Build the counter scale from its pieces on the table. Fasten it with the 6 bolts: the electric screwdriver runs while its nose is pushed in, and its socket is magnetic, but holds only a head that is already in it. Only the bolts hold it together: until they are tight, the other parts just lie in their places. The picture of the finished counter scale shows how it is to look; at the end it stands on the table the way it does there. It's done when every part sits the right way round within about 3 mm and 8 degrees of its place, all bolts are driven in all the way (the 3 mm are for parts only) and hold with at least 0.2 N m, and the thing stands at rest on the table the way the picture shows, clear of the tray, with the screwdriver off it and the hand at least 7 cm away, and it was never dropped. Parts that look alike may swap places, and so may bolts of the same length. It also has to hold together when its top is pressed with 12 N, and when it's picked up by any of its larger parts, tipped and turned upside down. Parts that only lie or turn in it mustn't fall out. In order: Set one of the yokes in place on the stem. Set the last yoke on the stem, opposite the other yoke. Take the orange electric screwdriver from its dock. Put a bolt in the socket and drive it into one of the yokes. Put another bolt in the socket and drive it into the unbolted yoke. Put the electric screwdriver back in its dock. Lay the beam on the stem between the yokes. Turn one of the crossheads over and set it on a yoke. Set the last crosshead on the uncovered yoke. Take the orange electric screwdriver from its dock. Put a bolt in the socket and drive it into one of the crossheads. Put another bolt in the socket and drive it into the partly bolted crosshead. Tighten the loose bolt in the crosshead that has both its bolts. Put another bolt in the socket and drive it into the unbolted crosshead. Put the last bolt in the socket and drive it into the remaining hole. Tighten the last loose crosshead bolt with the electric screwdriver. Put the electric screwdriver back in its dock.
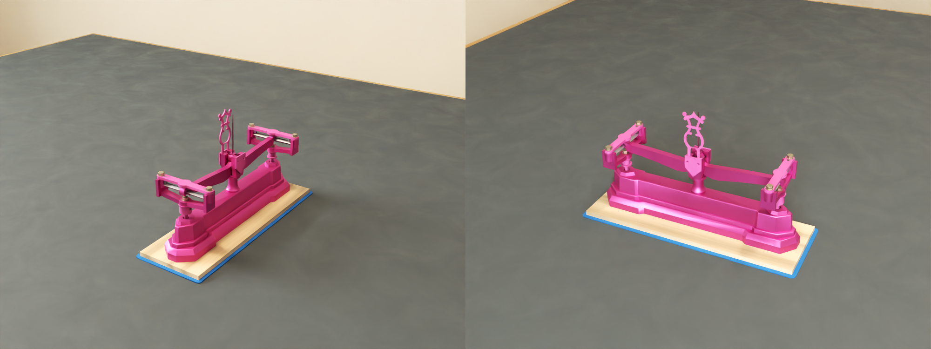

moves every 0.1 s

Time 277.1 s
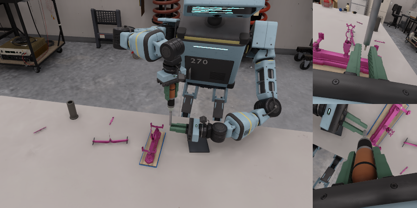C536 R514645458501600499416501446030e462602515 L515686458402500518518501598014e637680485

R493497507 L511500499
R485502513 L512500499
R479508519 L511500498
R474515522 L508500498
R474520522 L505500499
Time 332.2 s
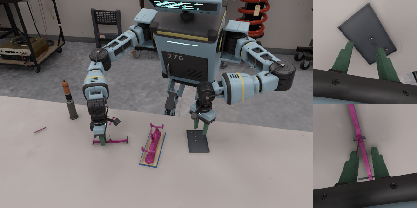C536 R434713460501600498504498400024e427639535 L550692457500600500434500575042e625622463

hold
hold
hold
hold
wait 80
R501498500
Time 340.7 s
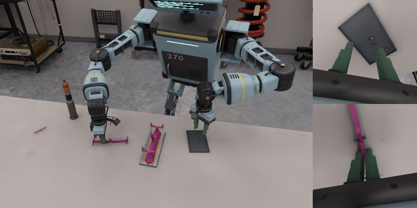C536 R434713460501600498505498400005e427639535 L550692457500600500434500575042e625622463

R501494500
R500487500
R500480500500501500500
R500471500
R500462500
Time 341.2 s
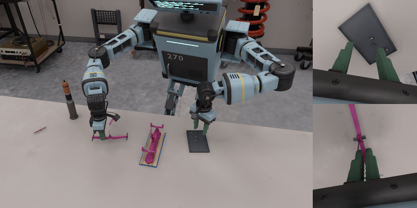C536 R434705460500600498504498400005e425635536 L550692457500600500434500575042e625622463

R501456500e493476502
R502452500500501500500
R501449500
R502447500
R502448500501501500500
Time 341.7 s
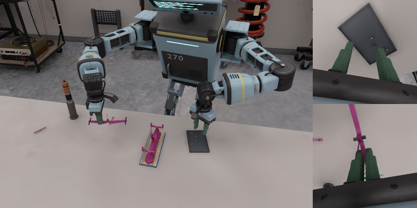C536 R435678460500600498503498400005e422622537 L550692457500600500434500575042e625622463

R501449500
R501450500500501500500
R501450499
R501448499500501500500
R502449500
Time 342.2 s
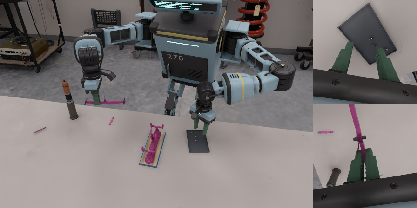C536 R435651460500600498502498400005e424609536 L550692457500600500434500575042e625622463

R502449500500502500500
R502450500
R507454500500505500500e514470496
R514461500500510500500e515470497
R523471500500517500500e515473498
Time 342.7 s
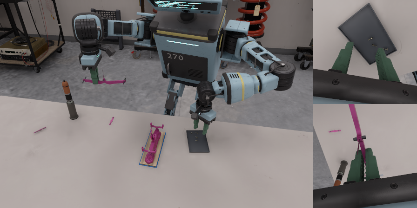C536 R439625460500600498493498400005e430594534 L550692457500600500434500575042e625622463

R532483500501524500500
R541489499500530499500e515485495
R548496498500535499500
R550499499501537500500 L500500500
R552499498500538500500
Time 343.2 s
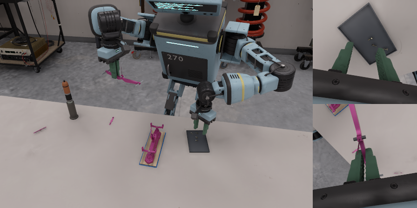C536 R461620459500600499440500420005e439587530 L550692457500600500434500575042e625623463

R551500499500538499500
R551500500500538499500
R552500500500538500500
R552501500500538500500
R547505499500535500500
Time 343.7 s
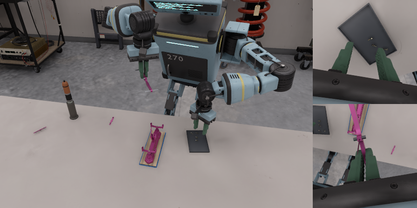C536 R489620459500600500402500479005e452583524 L550692457500600500434500575042e625623463

R540512499500530499500
R530522499500522499500
R519533499500515500500
R510542499500508500500e498513494
R505548500500504500500
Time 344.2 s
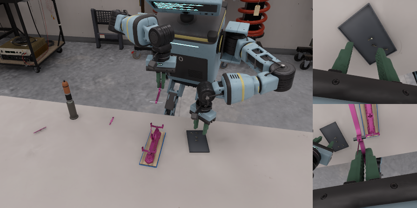C536 R504634458500600500401500516005e458587520 L550692457500600500434500575042e625623463

R502550500
R502550500500501500500e491527492
R502549500500501499500 Le499497500
R502550499e496525494
R501555501500501500500
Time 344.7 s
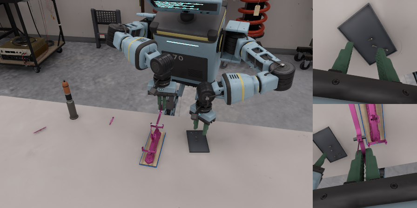C536 R505663458501600502402501519005e455601516 L550693457501600500434500575042e625622463

R502545499
R500549502500501500500
R497543502500501500500
R494534503500501500500
R491525504
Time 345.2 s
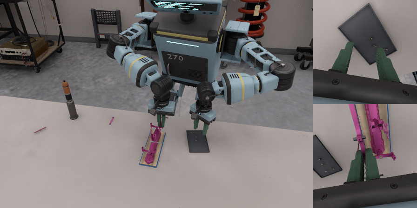C536 R504686459501600501402500521005e454613514 L550692457500600500434500575042e625622463

R492514503
R494508502
R496503501
hold
R499499500
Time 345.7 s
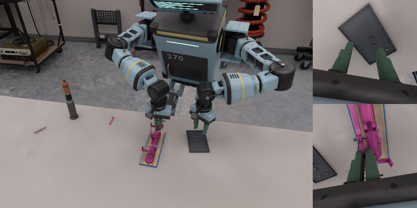C536 R501691460501600501402501521005e452615515 L550692457500600500434500575042e625622463

hold
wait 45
R499500501
R498500502
R497500502499501500500
R496500502
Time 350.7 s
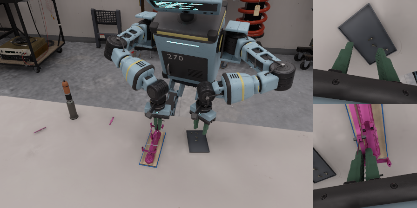C536 R500691460501600500402501521005e451615516 L550692457500600500434500575042e625622463

R495500503499500501500
R495500503
R495500503
R496501502
R497502501
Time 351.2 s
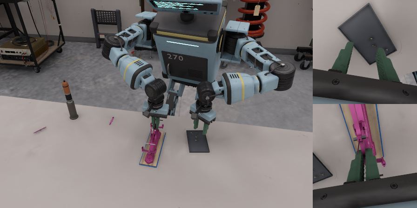C536 R498691462500600499402500521005e448614517 L550692457500600500434500575042e625622463

R499504500
R500505500
R500505500
R500505500
R500505500
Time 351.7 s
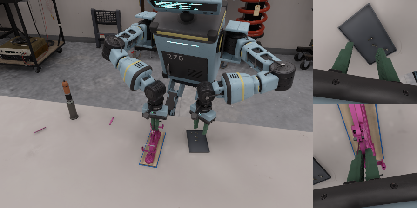C536 R497694462500600499402500521005e448616517 L550692457500600500434500575042e625622463

R499503500
R499502500
R500502499
R500503498
R499502497
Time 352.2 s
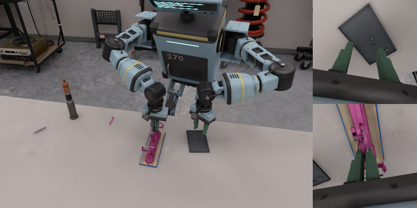C536 R497695461500600499402500522005e449617517 L550692457500600500434500575042e625622463

hold
hold
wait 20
R500501499
R500501498500499500500
R500502499
